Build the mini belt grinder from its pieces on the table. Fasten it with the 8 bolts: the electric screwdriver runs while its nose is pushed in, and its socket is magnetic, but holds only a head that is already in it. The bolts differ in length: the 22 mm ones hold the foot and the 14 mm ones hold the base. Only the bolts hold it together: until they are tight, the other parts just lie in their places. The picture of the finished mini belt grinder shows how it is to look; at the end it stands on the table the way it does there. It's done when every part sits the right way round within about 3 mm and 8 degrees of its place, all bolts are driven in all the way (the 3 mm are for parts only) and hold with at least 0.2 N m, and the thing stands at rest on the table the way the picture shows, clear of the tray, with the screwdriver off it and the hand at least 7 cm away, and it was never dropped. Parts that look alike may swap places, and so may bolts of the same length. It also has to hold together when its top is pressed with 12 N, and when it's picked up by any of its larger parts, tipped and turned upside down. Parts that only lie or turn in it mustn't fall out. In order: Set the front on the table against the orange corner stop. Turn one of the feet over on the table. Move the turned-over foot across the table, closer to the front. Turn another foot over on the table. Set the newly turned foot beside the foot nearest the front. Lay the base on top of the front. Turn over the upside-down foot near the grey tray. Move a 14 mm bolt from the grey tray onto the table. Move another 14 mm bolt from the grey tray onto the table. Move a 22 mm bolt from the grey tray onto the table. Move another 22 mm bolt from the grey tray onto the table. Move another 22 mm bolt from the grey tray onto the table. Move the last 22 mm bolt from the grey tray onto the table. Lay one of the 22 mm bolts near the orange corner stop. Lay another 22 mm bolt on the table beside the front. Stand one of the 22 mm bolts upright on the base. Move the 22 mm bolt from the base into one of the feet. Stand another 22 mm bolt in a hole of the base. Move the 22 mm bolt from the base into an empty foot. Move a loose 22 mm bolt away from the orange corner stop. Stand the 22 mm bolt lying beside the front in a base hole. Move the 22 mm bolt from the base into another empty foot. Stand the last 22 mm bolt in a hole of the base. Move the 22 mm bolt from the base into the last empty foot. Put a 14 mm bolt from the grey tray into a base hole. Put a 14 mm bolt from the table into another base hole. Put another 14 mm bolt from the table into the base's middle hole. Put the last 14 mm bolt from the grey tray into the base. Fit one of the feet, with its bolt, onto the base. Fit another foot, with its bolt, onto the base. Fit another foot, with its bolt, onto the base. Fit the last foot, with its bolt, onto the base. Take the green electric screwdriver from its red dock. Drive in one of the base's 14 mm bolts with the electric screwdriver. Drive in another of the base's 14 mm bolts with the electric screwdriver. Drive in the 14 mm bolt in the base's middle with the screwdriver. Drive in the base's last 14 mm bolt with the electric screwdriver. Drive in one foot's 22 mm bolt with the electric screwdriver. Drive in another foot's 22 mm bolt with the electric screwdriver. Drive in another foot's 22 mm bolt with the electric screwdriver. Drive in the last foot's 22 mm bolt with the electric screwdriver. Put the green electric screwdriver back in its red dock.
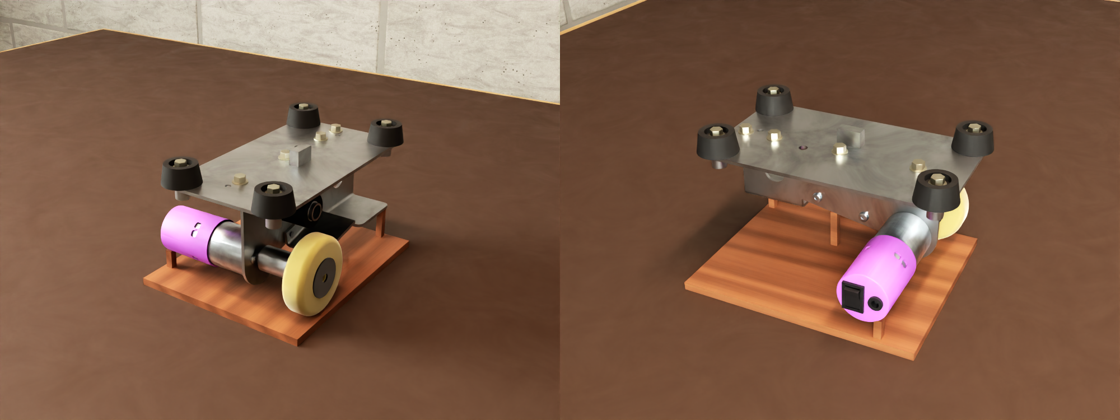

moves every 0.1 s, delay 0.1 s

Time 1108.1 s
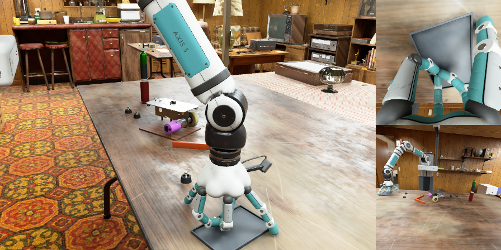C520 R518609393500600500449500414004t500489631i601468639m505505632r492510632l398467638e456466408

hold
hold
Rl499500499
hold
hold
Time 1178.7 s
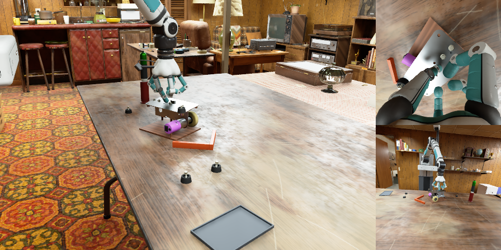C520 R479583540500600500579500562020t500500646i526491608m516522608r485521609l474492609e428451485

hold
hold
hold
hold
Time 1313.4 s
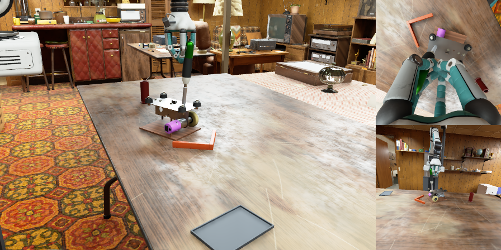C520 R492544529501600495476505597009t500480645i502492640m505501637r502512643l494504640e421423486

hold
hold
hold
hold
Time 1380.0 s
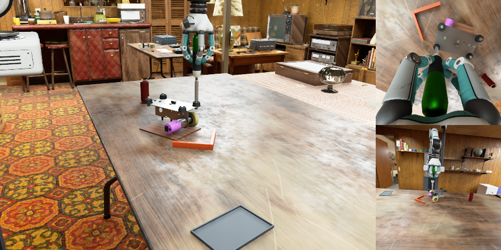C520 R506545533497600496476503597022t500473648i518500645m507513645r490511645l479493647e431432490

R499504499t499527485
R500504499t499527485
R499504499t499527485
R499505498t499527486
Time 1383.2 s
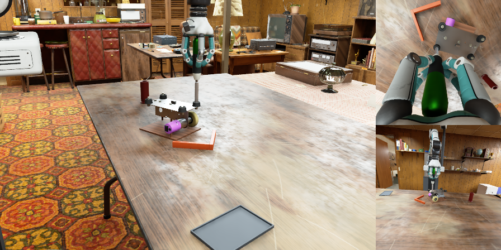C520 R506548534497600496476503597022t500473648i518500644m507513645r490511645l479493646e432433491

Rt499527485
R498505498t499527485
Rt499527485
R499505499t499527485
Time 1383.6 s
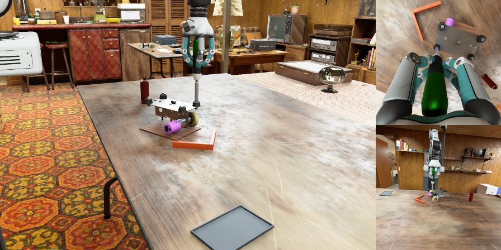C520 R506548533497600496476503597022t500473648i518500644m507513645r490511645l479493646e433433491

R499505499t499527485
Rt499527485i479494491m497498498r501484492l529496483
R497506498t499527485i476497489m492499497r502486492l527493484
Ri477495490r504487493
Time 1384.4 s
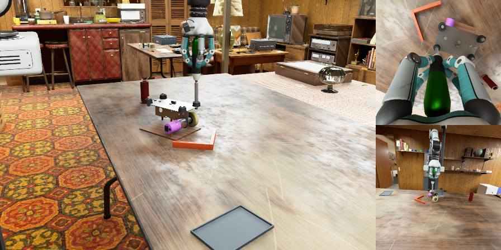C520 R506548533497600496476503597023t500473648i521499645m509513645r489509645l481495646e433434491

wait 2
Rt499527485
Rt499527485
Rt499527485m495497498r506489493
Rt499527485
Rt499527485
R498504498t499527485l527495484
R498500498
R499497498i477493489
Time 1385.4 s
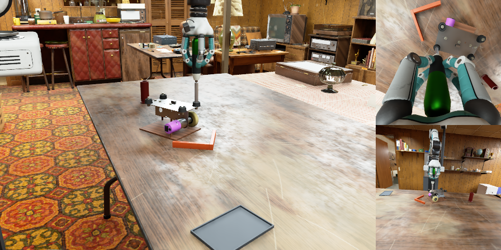C520 R506548533497600496476503597023t500473648i521499645m509513645r489510645l481495646e433433491

R499496499t499526487i477495490r505490494l527497485
Rt500513494i490500496m498499499r503495497l513500494
R499499499t500499500i499500500m500499500r501500500l501500500
Ri500499500m501500500r500500499l500499500
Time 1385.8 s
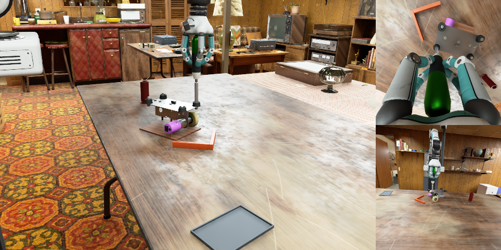C520 R506547534497600496476503597023t500473648i521499645m509513645r488510645l481495646e432433491

Ri501499500m501501500r500500499l500499500
R500499498t500500499r499500499l500499499
Rt500499499i501498500m501502500r499501500l499499499
Rt500496499i505496500m503505500r497505500l495497499
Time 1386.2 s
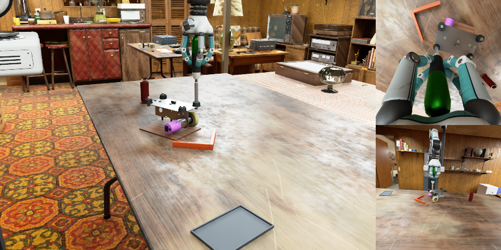C520 R506547534497600497476503597027t500470648i523499646m510514646r488511645l479495647e432433490

Rt500493498i509493500m507510500r494512501l490495499
Rt500492499i512491501m509512501r492515502l488495501
Rt500496500i508494501m508510501r494513502
Rt500499500r496508501
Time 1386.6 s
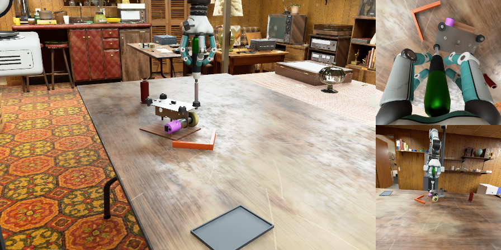C520 R506547533497600497476503597040t500465647i528494646m514520646r484518645l473492645e432433490

Rt500501500i501499500m503503500
hold
Rt500501500i500499500r500501500
hold
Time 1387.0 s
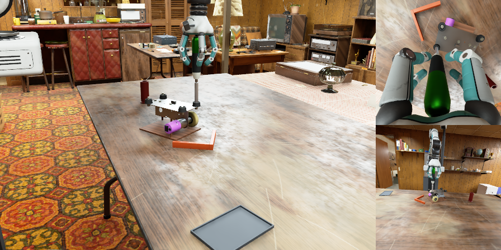C520 R506547533497600497476503597056t500463647i534490646m521528646r479528647l466489647e432433490

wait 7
R499499498t500501500i499500500m499500500r501499500l501500500
R499498496t500505498i494502498m496495498r504494498l506502498
R500497494t500510496i487504495m492489495r508489495l513504495
R500497494t500514495i482506493m489484493r512484492l519506492
Rt500497502i504499502m502503502r498504502l496499502
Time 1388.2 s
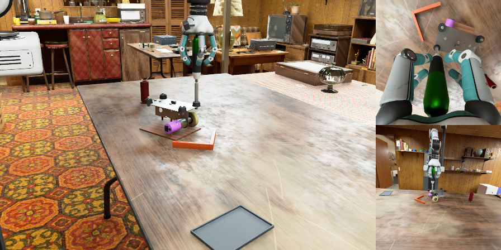C520 R506546532497600497476503597045t500469645i529491645m518524645r482524645l471491645e432432490

R499501498l490497504
R500504498i512496505m508511505r492511505l487495505
R500505498i505498502m503505502r496505502l495498502
R500503498r499501500
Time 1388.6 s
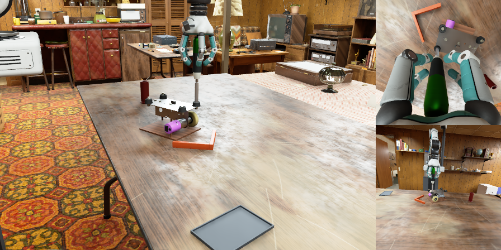C520 R506547532497600497476503597049t500467647i531490646m519526646r481526646l469490646e432432490

R499499499l501500500
R499498499
hold
hold
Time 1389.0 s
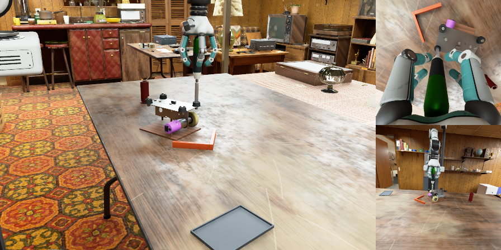C520 R506547532497600497476503597052t500466647i533489647m520528647r480527647l467489647e432432490

hold
Ri500500499
Rt500501499i498501499m500499499l501501499
Rt500505500i495502500m497496500r502497500l505502500
Rt500505500m497495500r503496500l505502500
Rt500505500i496502500l505502500
Rt500505500i495502500m497495500r503496500l505502500
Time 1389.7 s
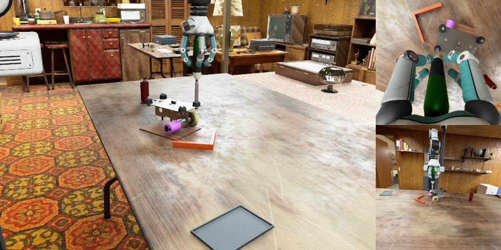C520 R506547532497600497476503597046t500470647i529490647m518525647r482525647l471490647e432432490

Rt500505500i495502500m497495500r503496500l505502500
Rt500505500i495501500m497495500r503496500l505502500
Rt500505500i494502500m496495500r503496500l506502500
Rt500505500i494502500m496495500r503496500l501500500
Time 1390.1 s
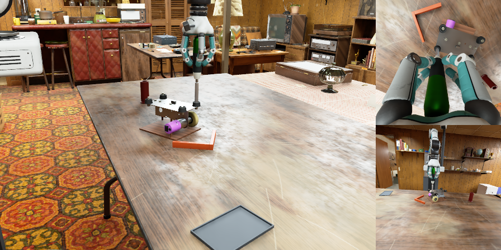C520 R506547532497600497476503597033t500476647i523493647m515519647r485520647l476493647e432432490

Rt500501500i494502500m496495500r503496500l500500499
Ri494502500m496495500r500499500
Rt500503498i497501498m498497498r502497498l505501498
Rt500511495i489504493m493491493r507490493l514504494
Rt500517492i481506488m488484487r513482488l523507489
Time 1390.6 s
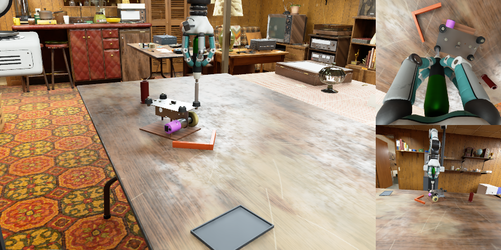C520 R506547532497600497476503597028t500477647i518494648m512516648r486519647l476492647e432432490

Rt500519490i477507485m485480484r515479485l526508485
hold
Rl525507486
R499495498r514480486
R500491498
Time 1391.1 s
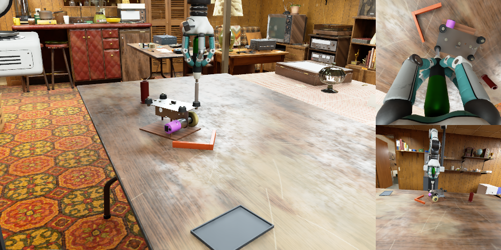C520 R506547532497600497476503597025t500479646i517494646m512515646r488518646l478494647e432432490

R500486498l525506486
R499485498
R499489498m484482485r513479486
hold
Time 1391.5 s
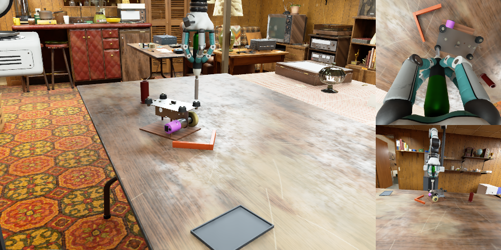C520 R506544531497600497476503597025t500479646i517494646m512514646r488518646l478494647e431431489

R500498499
hold
R499498499m483482485
hold
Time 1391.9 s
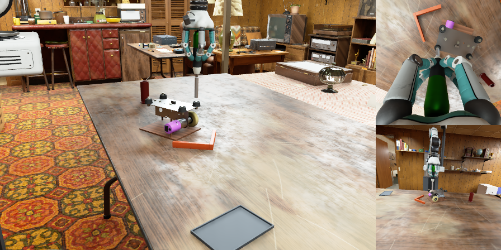C520 R506543531497600497476503597025t500479646i517494646m512515646r488518646l478494647e430431489

hold
Rr513479486l525505485
hold
hold
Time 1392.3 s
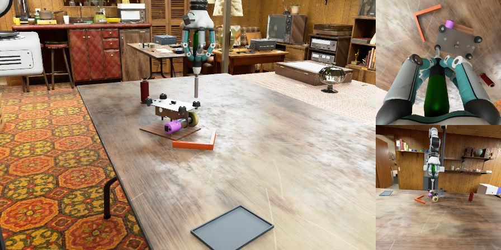C520 R506542532497600497476503597025t500479646i517494646m511515646r488518646l478494647e430431489

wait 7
Rm483482485
hold
hold
Rl525505486
hold
hold
hold
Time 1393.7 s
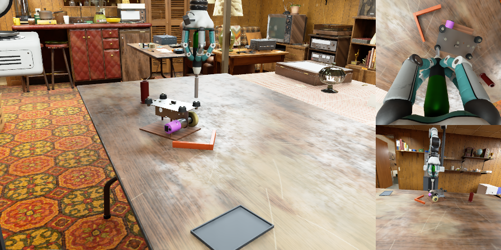C520 R506543531497600497476503597025t500479646i517495646m511515646r487518646l478493647e430431489

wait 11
R499498499
R496498502
R491498506
R483498513
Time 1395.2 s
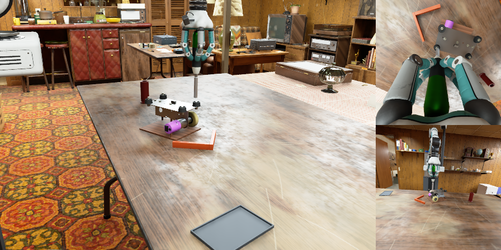C520 R505543532497600497476503597025t500479646i517495646m511515646r487518646l478493647e430430489

R477498520
R471497525i478506486
R468495528501500501500
R466495527
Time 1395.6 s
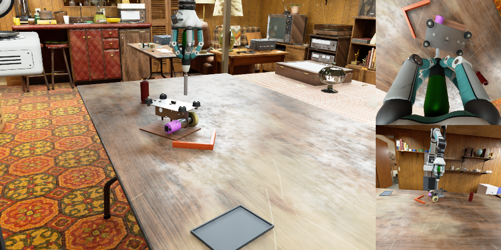C520 R495542542497600497476503597025t500479646i517495646m511515646r487517646l478493647e426428492

R466495526m483483485
R468496525500500501500
R472498523
R479498518
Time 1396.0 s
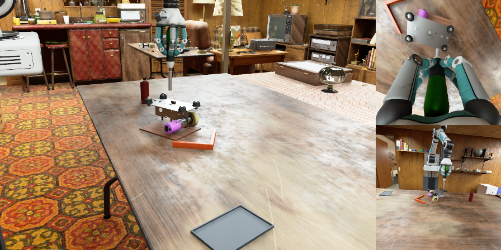C520 R481541553496600497476502597025t500479646i517495646m511515646r487517646l478493647e419426495

R485497512i478505486
R492497505t499518490
Rt499518490l525506485
Rt499518490
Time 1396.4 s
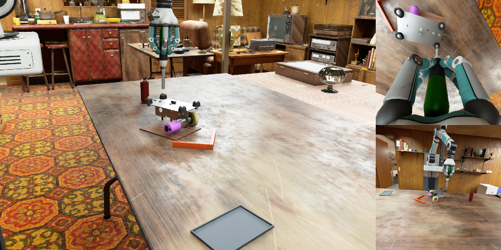C520 R475541558496600497476502597025t500479646i517495646m511515646r487517646l478493647e417426498

Rt499518490
R499498499t499518490
Rt499518490
Rt499518490
Rt499518490
Rt499518490
Rt499518490
Rt499518490
Rt499518490
Rt499518490
Rt499518490
Rt499518490
Rt499518490
Rt499518490
Rt499518490
R499499496500500499500t499518490
R497502492501500498500t499518490
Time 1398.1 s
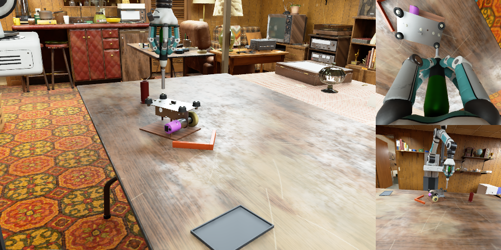C520 R475541558495600497476502597025t500479646i517494646m511515646r487517646l478493647e417426498

R496504492501500498500t499518490
R497505493t499518490m484482486
R498504496t499518490
R499503497t499518490l525507485
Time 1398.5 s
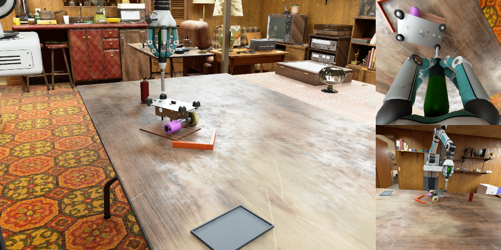C520 R474543556498600498476502597025t500479646i517494646m511515646r487517646l478493647e416425497

R500502498t499518490i478505486
R500501498t499518490
R499500499t499518490l525506485
Rt499518490
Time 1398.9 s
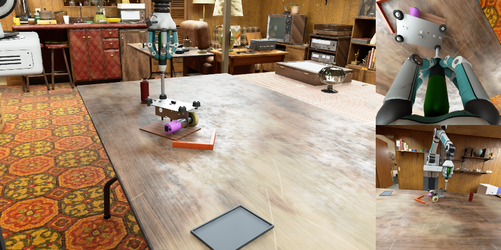C520 R474545555498600497476502597025t500479646i517494646m511515647r487518646l478493647e416425497

Rt499518490
Rt499518490
Rt499518490
Rt499518490
R500501498t499518490
R500504498t499518490
R499506499t499518490m484483486
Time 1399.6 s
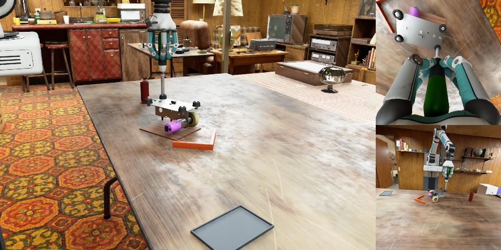C520 R474546555498600498476502597025t500479646i517494646m511515646r487518646l478493647e416425497

R499505499t499518490
R499504498t499518490
R499504498t499518490
R499504498t499518490
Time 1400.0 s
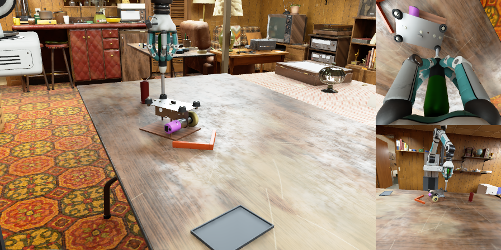C520 R474547556498600498476502597025t500479646i517494646m511515646r487518646l478493647e417426497

R499504498t499518490
R499505498t499518490i479505487
Rt499518490
Rt499518490l525505485
